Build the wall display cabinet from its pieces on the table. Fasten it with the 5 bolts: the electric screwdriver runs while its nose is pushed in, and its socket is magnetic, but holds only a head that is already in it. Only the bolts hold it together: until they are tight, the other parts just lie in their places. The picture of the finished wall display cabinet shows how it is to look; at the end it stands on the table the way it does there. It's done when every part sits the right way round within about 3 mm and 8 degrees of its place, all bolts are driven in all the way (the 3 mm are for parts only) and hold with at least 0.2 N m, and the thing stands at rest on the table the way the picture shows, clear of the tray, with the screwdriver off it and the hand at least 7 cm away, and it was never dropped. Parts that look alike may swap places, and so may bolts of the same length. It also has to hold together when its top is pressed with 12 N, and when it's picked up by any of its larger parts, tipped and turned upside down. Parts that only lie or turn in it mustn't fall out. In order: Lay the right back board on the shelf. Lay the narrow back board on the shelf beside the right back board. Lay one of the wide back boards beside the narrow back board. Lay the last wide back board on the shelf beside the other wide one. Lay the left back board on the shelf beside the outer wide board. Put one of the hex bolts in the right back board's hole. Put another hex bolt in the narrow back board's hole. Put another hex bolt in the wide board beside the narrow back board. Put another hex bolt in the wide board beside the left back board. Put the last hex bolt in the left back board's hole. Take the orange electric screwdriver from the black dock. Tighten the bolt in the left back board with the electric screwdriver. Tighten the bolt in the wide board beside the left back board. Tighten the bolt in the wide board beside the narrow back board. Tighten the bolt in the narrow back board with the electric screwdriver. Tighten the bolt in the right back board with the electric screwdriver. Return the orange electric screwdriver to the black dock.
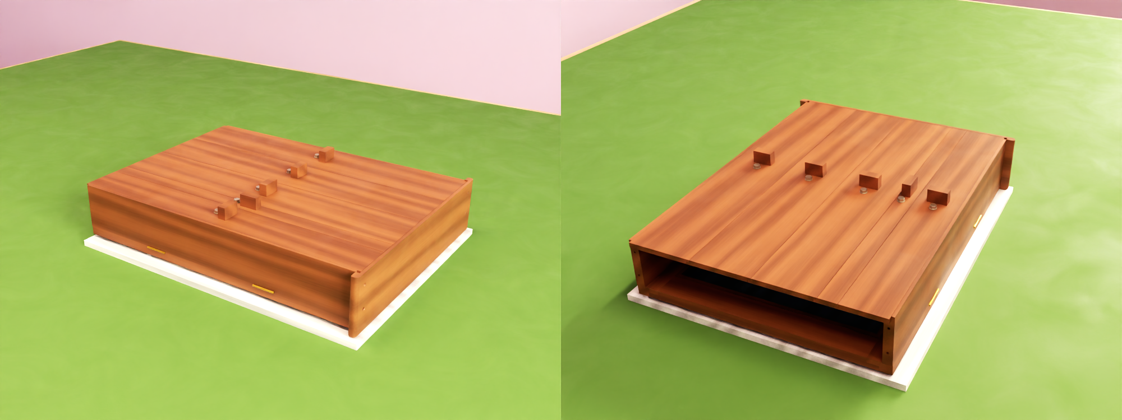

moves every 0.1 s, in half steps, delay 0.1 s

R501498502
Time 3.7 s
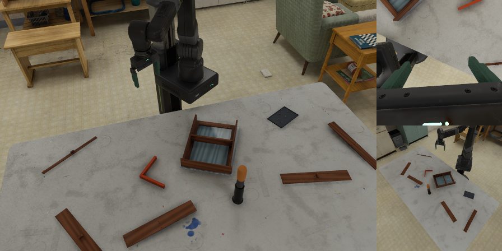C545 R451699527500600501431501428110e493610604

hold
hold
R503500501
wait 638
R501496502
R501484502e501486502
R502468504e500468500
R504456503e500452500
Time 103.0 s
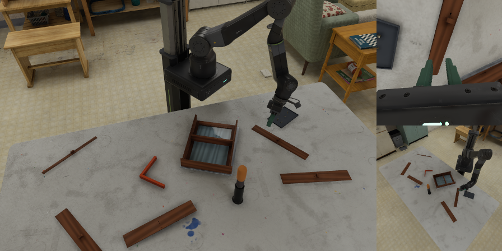C545 R596777530472593475467466412024e594636568

R514494479524452503500
R515496478525452500500
R515498478524450498500
R515498478523448497500
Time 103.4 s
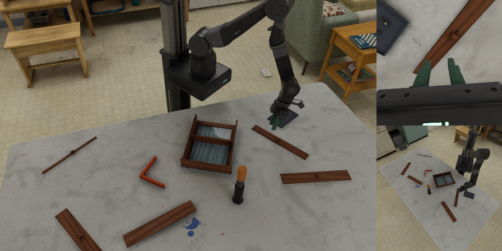C545 R600776524478597486506487401032e591635563

R517500477521446493500
R517502477519446490500
R517502477517444486500
R517502477515448485500
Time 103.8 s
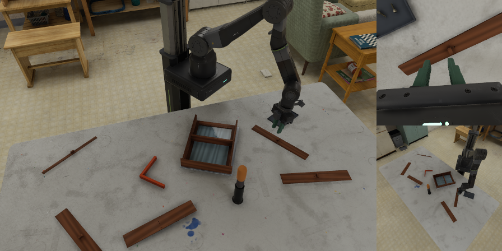C545 R604776520486599493539499408032e588636558

R514502479511454487500
R510502485508464489500
R506500490502476492500
R503500496500488496500
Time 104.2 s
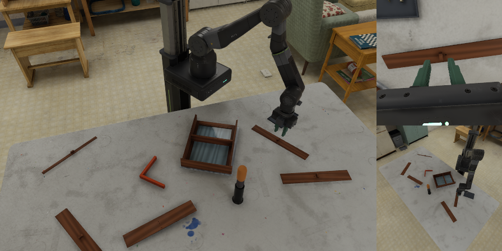C545 R607777515498600500570501428032e585637553

hold
hold
hold
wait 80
R497510499
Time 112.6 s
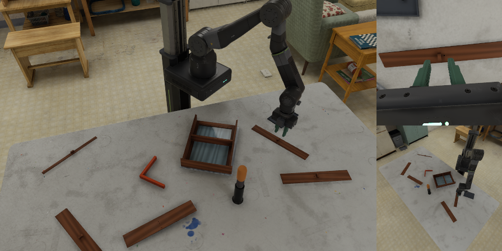C545 R608777515499600500572500431032e585637553

R495524498500498500500
R495536498
R495544498502498499500
R496538497
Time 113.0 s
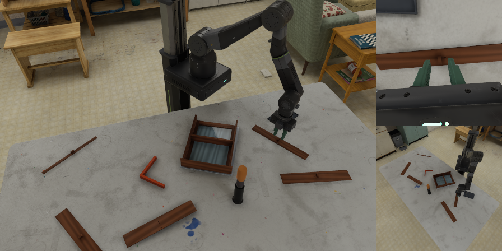C545 R607782514499600500573501431032e587641551

R497524499
R498510501
R498502501
hold
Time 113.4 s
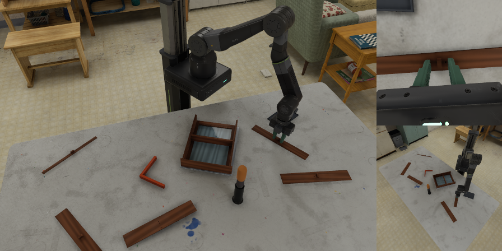C545 R607788514499600501573501432032e589645548

R498498501500500500468
hold
hold
hold
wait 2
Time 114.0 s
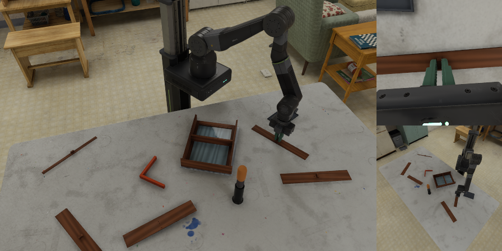C545 R607788514499600501573501432007e589645548

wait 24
R498492501
R498484501
R498468501500502500500
R496454500500506500500
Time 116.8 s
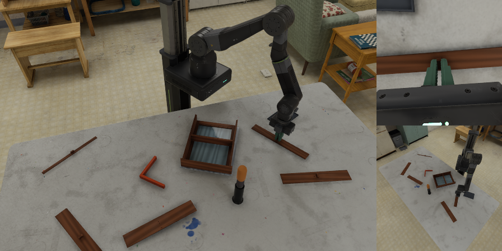C545 R607787514499600501573501432007e588644549

R486448499500520500500
R476450497501538497500
R468458495501554497500
R459468492504566498500
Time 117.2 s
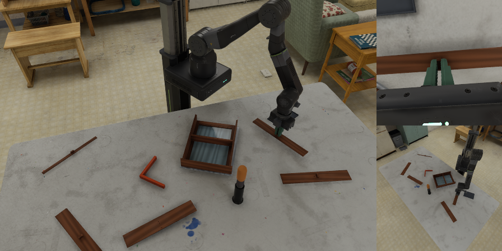C545 R604776513501600501561500421007e583636551

R456476490504572498500
R456480490504572498500
R457480491504572498500
R457482491504574498500
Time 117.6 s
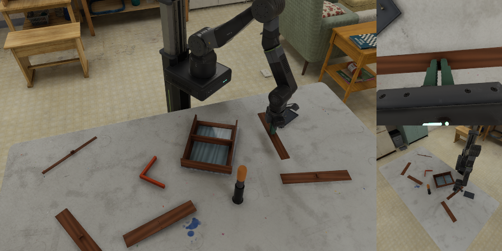C545 R595771511503600502513502401007e575630549

R456482490504574498500
R453482489506576499500
R454482491506576499500
R457484491506574499500
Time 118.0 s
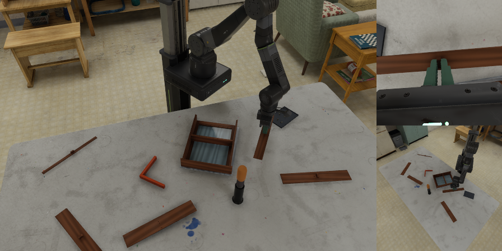C545 R585767509506600503457505410007e568626547

R457486491505572497500
R457486491504572498500
R457486491506572499500
R457488491506572499500
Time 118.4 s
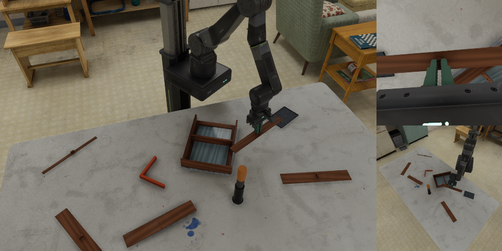C545 R576764507509600503416509447007e560622545

R456490490506574499500
R457490491508574498500
R455490492508574498500
R454492491508576498500
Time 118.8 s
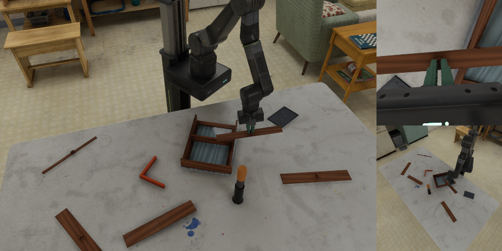C545 R568762505511599503401512493007e553620543

R456494490507576496500
R456494490507572496500
R456494490508572498500
R456496490510572497500
